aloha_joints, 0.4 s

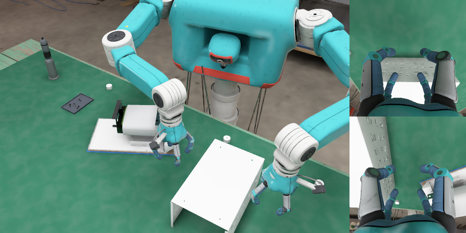R joints 84 20 -68 67 -97 89 24, 524 -24 140, 0 5 -100, -80 -60 -4, 69, tips 0 -41 123, 41 0 123, 0 41 123, -41 0 123. L joints 77 51 -71 72 -88 85 74, 564 275 131, -2 -5 -100, 80 60 -4, 70, tips 0 42 123, 41 0 123, 0 -41 123, -41 0 123. Torso joints 411. Base. Camera 1118 228 848, -69 -29 -66, -38 92 0
[1.348, 0.882, -1.243, 1.260, -1.543, 1.476, 1.288, 0.55, 0.000, 0.042, 0.123, 0.041, 0.000, 0.123, 0.000, -0.041, 0.123, -0.041, 0.000, 0.123, 1.467, 0.356, -1.181, 1.165, -1.689, 1.547, 0.425, 0.55, 0.000, -0.041, 0.123, 0.041, 0.000, 0.123, 0.000, 0.041, 0.123, -0.041, 0.000, 0.123, 0.411, 0.000, 0.000, 0.000]

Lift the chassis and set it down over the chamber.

[1.288, 0.818, -1.270, 1.176, -1.587, 1.395, 1.239, 0.55, 0.000, 0.042, 0.123, 0.041, 0.000, 0.123, 0.000, -0.041, 0.123, -0.041, 0.000, 0.123, 1.405, 0.277, -1.233, 1.048, -1.741, 1.450, 0.374, 0.55, 0.000, -0.041, 0.123, 0.041, 0.000, 0.123, 0.000, 0.041, 0.123, -0.041, 0.000, 0.123, 0.411, 0.000, 0.000, -0.001]
